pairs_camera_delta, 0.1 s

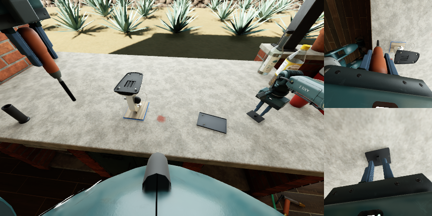R 523 19 654, 0 68 73, -48 -64 60, 24. L -301 -129 312, 0 68 73, 32 -69 65, 34. Base. Camera 536, 0 -68 -73

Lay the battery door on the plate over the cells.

R: position x=+0 y=+10 z=+12 rotation rx=+0.0 ry=+0.0 rz=+0.7 | L: position x=+0 y=-1 z=-1 grip=-34 | base forward=+0 left=+0 turn_left=+0.0
